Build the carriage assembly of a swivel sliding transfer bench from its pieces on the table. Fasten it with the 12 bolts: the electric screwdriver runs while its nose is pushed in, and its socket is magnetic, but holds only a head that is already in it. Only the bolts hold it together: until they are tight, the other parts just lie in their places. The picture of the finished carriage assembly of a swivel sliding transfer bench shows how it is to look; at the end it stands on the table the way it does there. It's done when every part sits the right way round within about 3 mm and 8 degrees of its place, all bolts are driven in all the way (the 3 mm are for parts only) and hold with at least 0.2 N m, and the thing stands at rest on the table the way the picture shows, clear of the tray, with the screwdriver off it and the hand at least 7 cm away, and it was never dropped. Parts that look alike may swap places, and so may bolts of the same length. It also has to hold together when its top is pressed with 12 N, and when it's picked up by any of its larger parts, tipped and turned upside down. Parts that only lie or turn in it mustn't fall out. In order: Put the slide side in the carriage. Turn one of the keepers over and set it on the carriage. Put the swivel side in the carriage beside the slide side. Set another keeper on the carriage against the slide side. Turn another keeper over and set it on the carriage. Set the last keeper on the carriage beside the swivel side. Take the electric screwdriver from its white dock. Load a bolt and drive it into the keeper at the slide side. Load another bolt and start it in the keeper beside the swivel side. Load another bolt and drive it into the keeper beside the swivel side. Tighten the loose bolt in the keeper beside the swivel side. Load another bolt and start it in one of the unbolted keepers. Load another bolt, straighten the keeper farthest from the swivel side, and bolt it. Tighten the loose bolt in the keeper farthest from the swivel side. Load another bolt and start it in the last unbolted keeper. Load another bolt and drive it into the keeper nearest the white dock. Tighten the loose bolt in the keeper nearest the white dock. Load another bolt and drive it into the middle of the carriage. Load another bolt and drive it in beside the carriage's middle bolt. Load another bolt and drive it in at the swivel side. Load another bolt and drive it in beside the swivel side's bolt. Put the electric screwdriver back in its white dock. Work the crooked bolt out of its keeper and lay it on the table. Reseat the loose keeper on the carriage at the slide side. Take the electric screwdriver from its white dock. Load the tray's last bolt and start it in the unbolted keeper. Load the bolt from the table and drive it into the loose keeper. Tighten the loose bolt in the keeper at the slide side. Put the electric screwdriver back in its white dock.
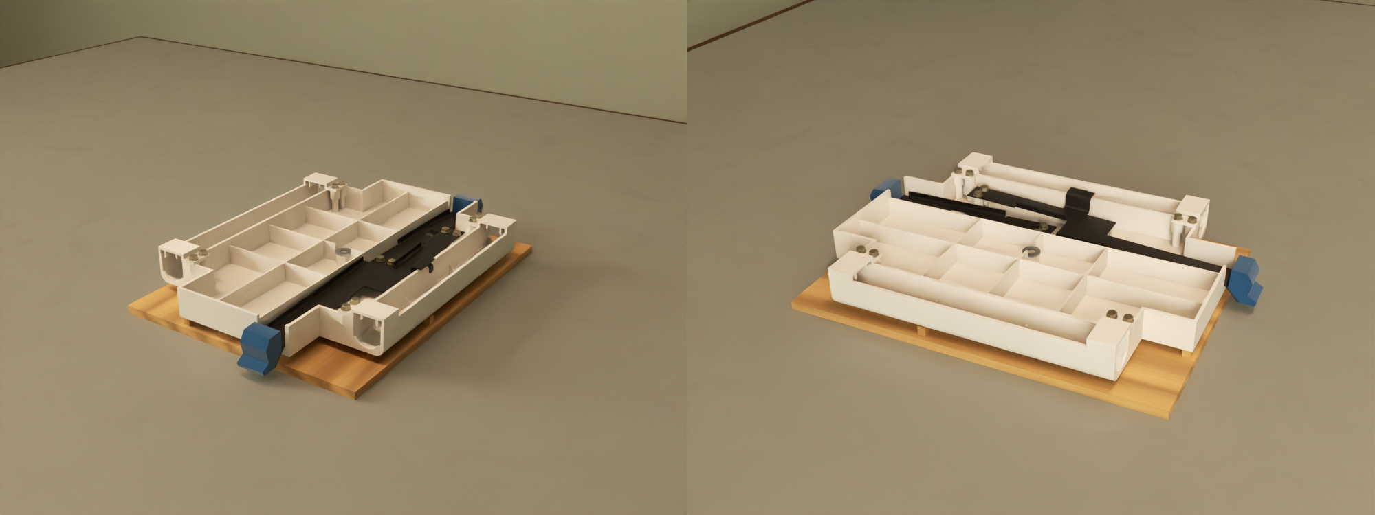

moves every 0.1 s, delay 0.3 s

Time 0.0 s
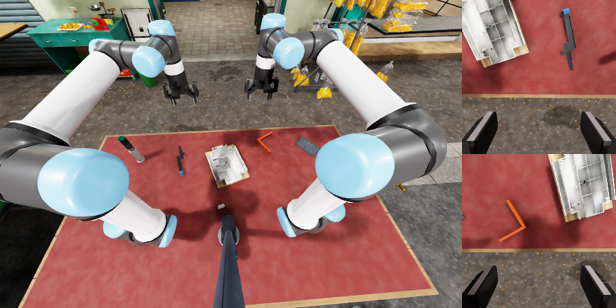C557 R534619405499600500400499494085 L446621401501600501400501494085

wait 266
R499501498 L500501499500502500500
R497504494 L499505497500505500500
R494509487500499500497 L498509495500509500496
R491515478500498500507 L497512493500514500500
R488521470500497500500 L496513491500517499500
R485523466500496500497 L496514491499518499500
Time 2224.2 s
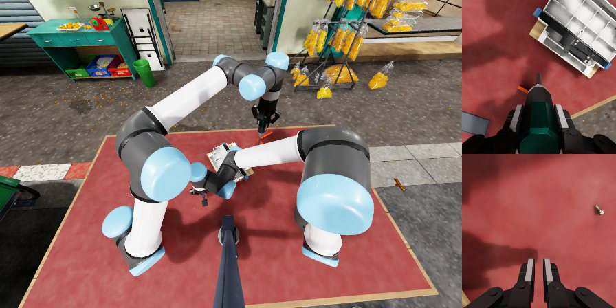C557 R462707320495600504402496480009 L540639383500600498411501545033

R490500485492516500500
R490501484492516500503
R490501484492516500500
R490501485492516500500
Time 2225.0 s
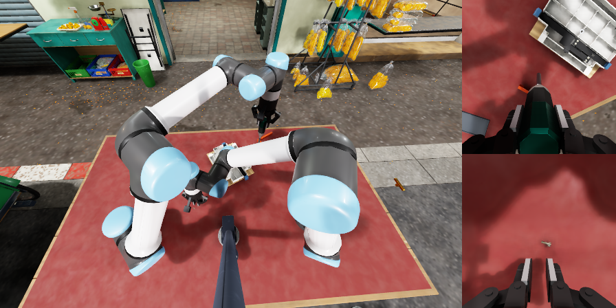C557 R453707306492598482405498532015 L540639383500600498411501545033

R496501494496506501500
hold
R500500500500501500497
hold
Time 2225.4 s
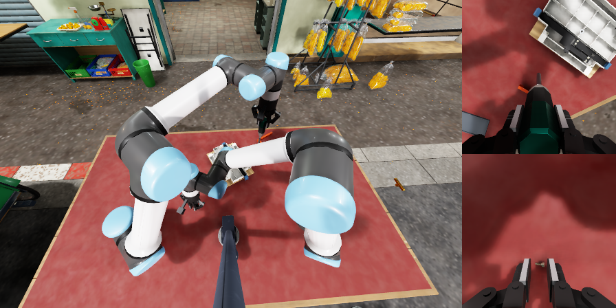C557 R450707302489597477410500544020 L539639383500600498411501545033

hold
hold
hold
hold
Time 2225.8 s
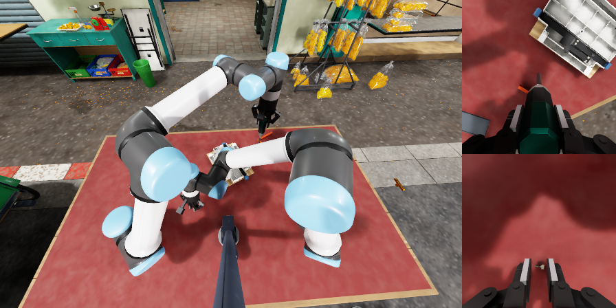C557 R450707302489597478410500545017 L539639383500600498411501545033

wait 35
R500501500500501500500
R500505501500504500500
R499508501500506500500
R500507500
R500505500
R500503500
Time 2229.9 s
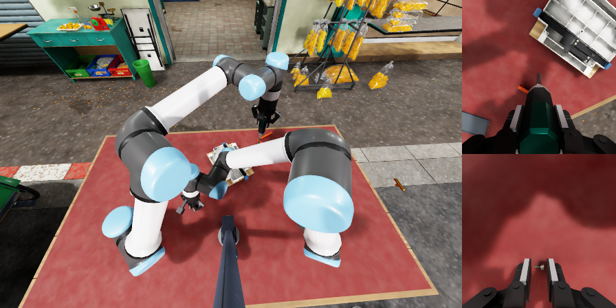C557 R450709303488597478413500549017 L539639383500600498411501545033

R500503500
R500502500
R500502500
R500502500
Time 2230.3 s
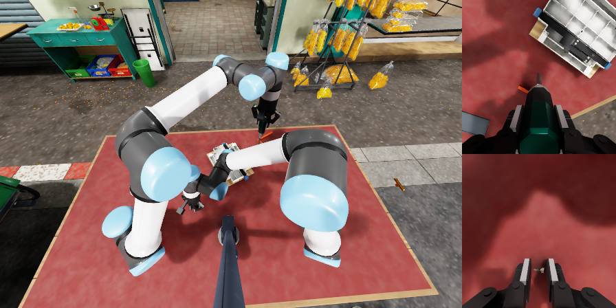C557 R450711303488597478413500550017 L539639383500600498411501545033

R500503500
hold
hold
hold
R500502500
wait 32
R500502500500501500493
hold
hold
R500502500500500500497
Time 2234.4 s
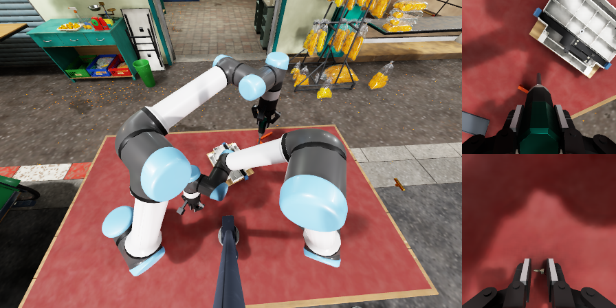C557 R450711303488597478413500550017 L539639383500600498411501545033

hold
R500503500500500500495
R501504499499500500505
R501504498499500500504
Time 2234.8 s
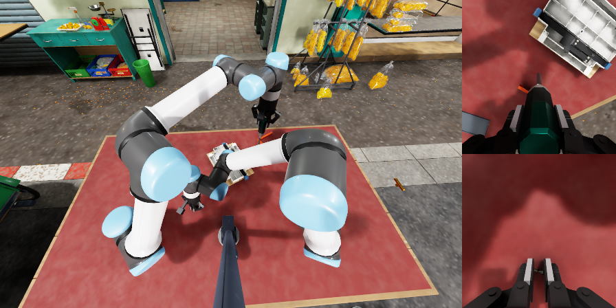C557 R450711303487597479414500550008 L539639383500600498411501545033

hold
R499499501
hold
hold
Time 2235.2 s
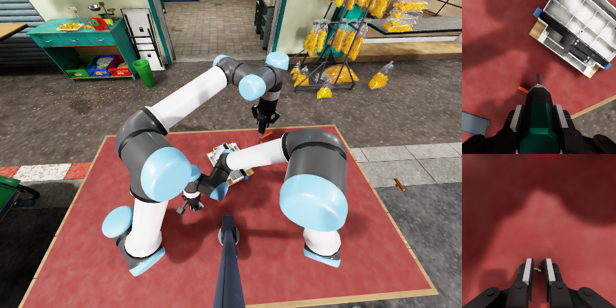C557 R450711303487597478414500550010 L539639383500600498411501545033

hold
hold
hold
hold
hold
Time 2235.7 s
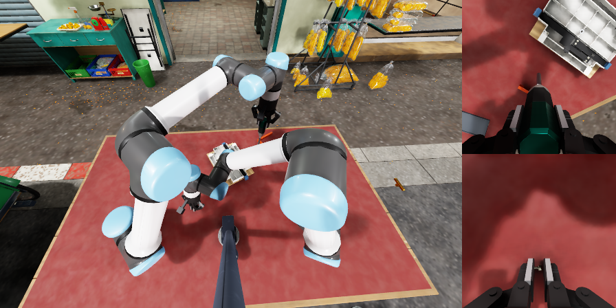C557 R450711303487597478414500550010 L539639383500600498411501545033

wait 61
R500499500
R500496500500500500507
R500493500
R500491500
R500493500
hold
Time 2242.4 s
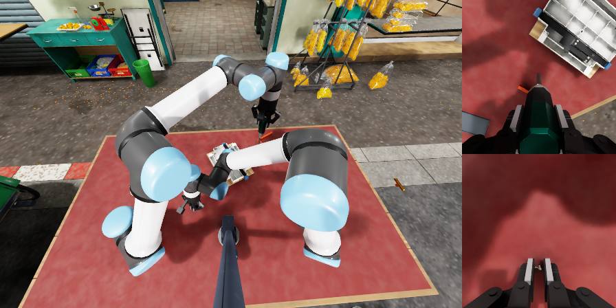C557 R450710303487597478414500550016 L539639383500600498411501545033

hold
hold
hold
hold
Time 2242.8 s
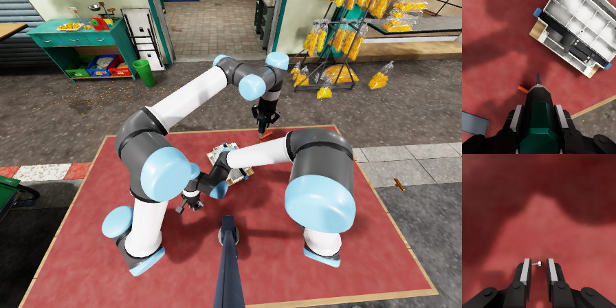C557 R450707303487597478414500550017 L540639383500600498411501545033

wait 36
R500500500500499500500
R500500500501495500500
R500500500502491501500
R500500500502487501500
R501500500503483501500
R501500499503482501500
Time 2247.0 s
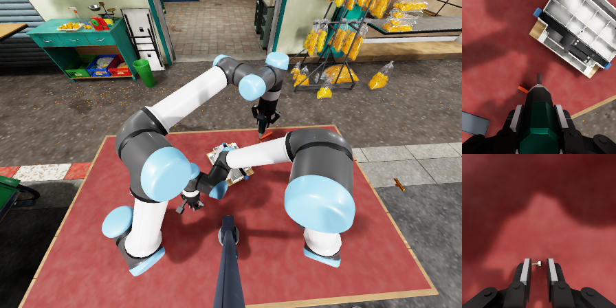C557 R450707303488597479410499544017 L540639383500600498411501545033

R500500499503482501503
R500501500503482500503
R500501500503482500503
R501501499503482501496
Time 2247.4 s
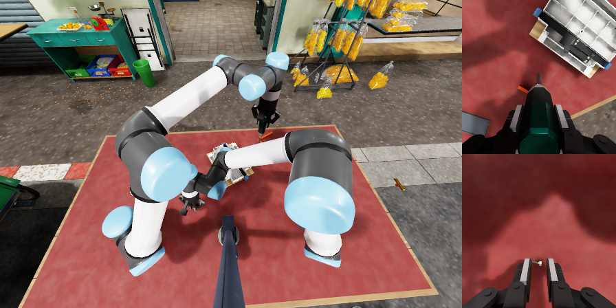C557 R450707303492598480401495516021 L539639383500600498411501545033

R501500500503482501500
R500500500503482501500
R500500500503481501500
R501500499503482501500
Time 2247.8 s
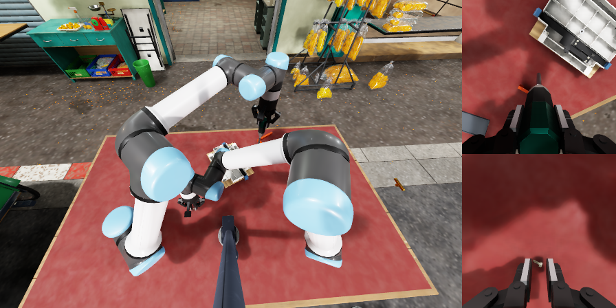C557 R451708302496598483401494491015 L539639383500600498411501545033

R501500499503482501500
R500501500503482501503
R500501501503482501500
R500500500503482501496
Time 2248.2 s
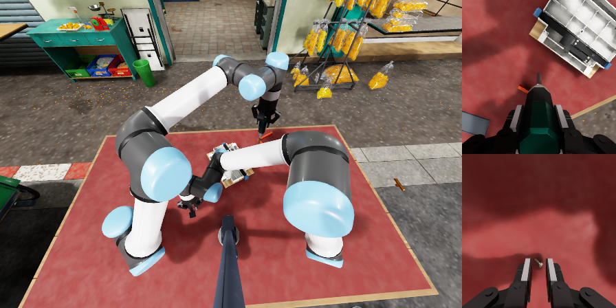C557 R451708302498599487407494463015 L539639383500600498411501545033

R500500500503482501500
R500500500503482501500
R500500500503482501500
R501500500503482501500
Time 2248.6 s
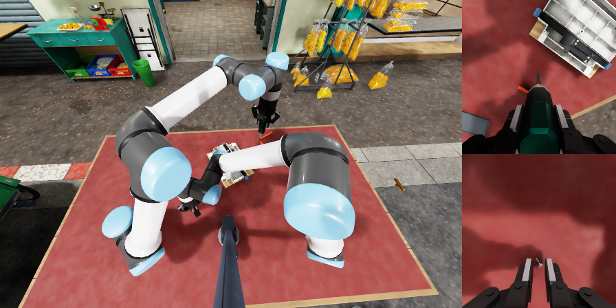C557 R451708302500600491421494439014 L539639383500600498411501545033

R501501499503482501500
R501501499503482500503
R501501500503483500503
R500500500502486501503
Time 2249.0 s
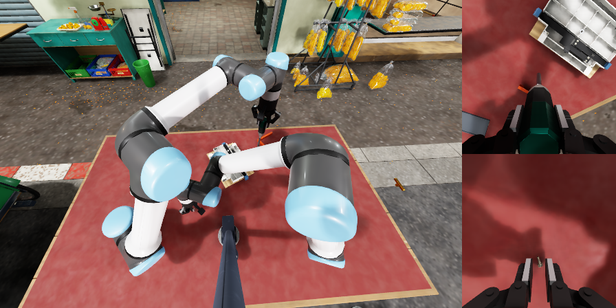C557 R451708302500600495441496419014 L539639383500600498411501545033

R500500500502490501496
R500500500501495500500
R500500500500498500500
hold
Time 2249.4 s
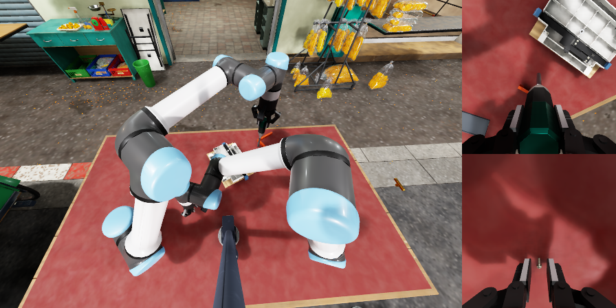C557 R451709302500600499460499408012 L539639383500600498411501545033

hold
hold
hold
hold
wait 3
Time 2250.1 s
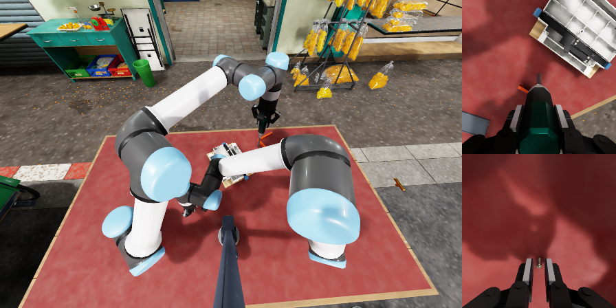C557 R451709302500600499461499408013 L539639383500600498411501545033

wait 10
R500501500500501500500
R499504500500502500500
R499506500500502500500
R500506500
R500505500
R500505500
R500504500
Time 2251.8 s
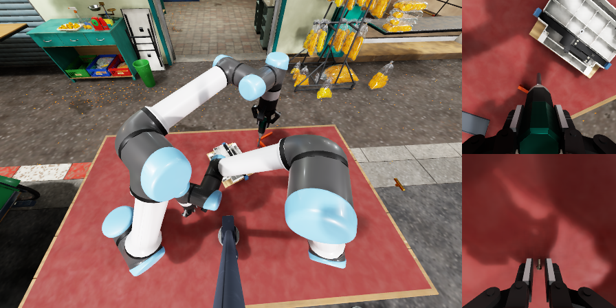C557 R451710302500600499459499409013 L540639383500600498411501545033

R500503500
R500504500
R500505500
R500504500
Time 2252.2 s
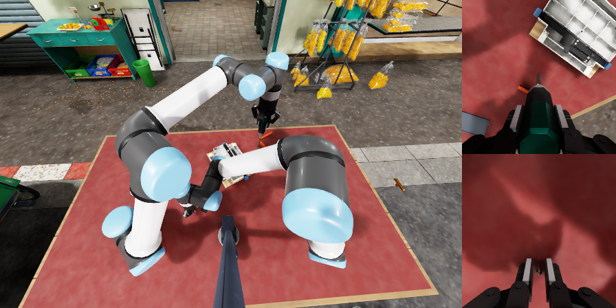C557 R451712302500600499459499409013 L539639383500600498411501545033

hold
R500503500500500500500
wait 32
R500503500500500500494
hold
hold
hold
hold
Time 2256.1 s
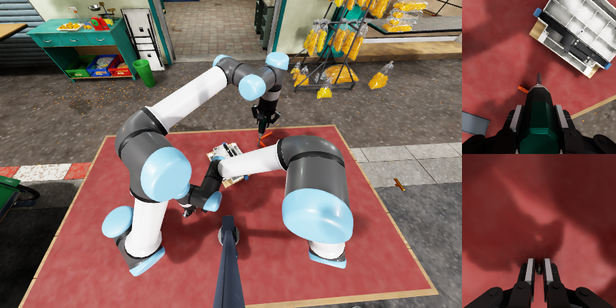C557 R451712302500600500459500409006 L539639384500600498411501545033

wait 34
R500500499
R501497500500501500500
R503495502500505500500
R506495504500509501500
R510497505500513500500
R512499506500517500500
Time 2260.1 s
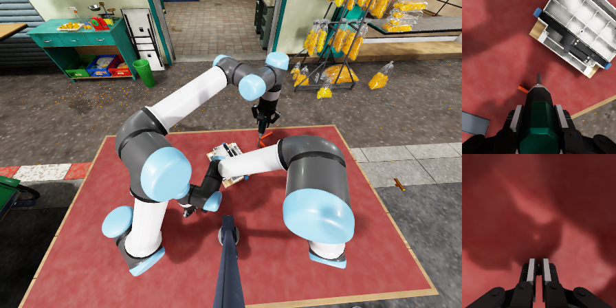C557 R452710303500600500455500411006 L539639383500600498411501545033

R512500506500518500500
R512500506500517500500
R512500505500517500500
R512499505500518500500
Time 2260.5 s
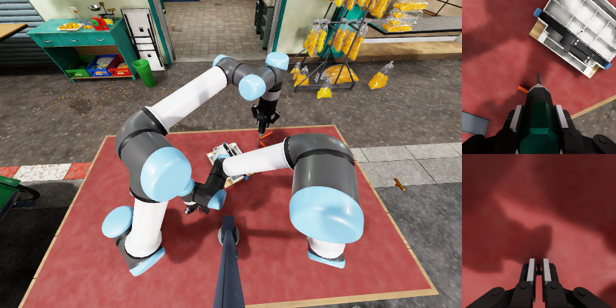C557 R457710305500600500434500425006 L539639383500600498411501545033

R513499506500518499500
R512500506500517499500
R512500505500518500500
R512499505500518500500
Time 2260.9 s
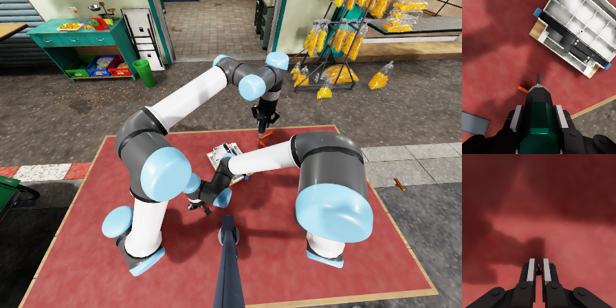C557 R462710307500600500418500443006 L539639383500600498411501545033

R512500506500518499500
R512500506500518500500
R512499506500517500500
R512499506501517500500
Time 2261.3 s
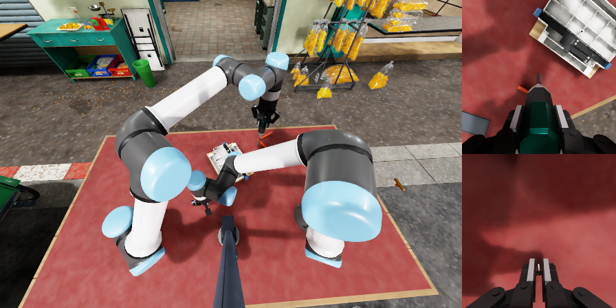C557 R467710310500600499406500467006 L539639383500600498411501545033

R513500506501518499500
R513500505500518499500
R513500506500518500500
R513500506500518500500
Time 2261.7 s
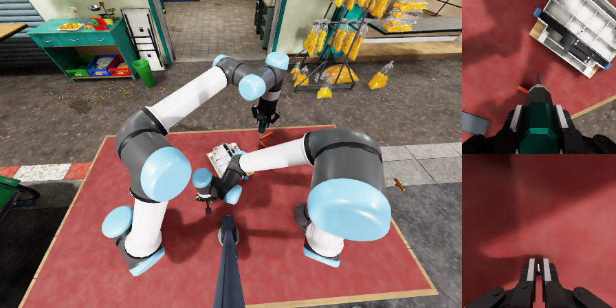C557 R473709312500600500400500493006 L539639383500600498411501545033

R512500506500518500500
R512500505500517500500
R512500505500517500500
R511500505500517499500
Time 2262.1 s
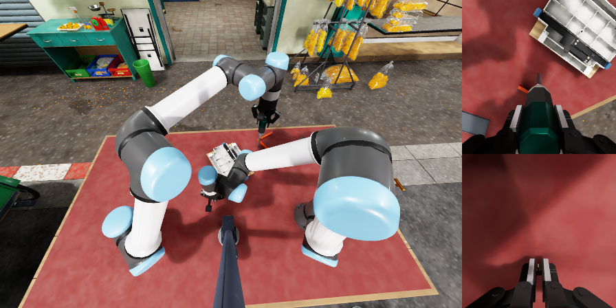C557 R478709315500600500402500521006 L539639383500600498411501545033

R508501504500512499500
R506503503500508500500
hold
hold
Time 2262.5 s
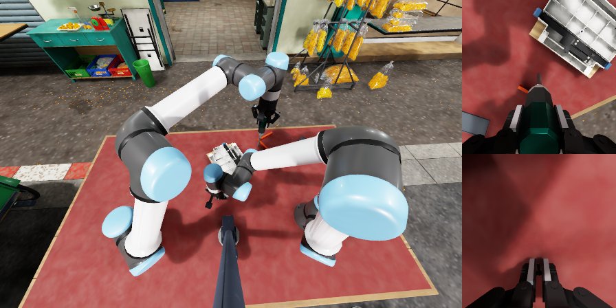C557 R483710317501600499410501543006 L540639383500600498411501545033

hold
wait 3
R500501500
R500502500
R500502500
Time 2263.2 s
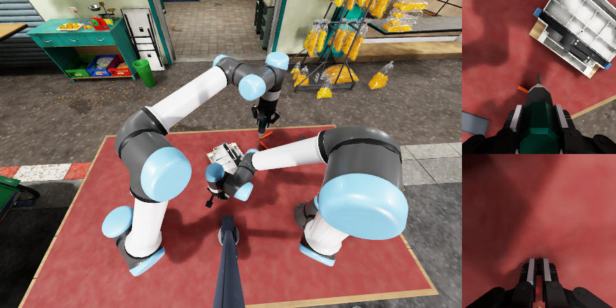C557 R484710317500600499411501546006 L540639383500600498411501545033

hold
R500501500
R500502500
R500502500
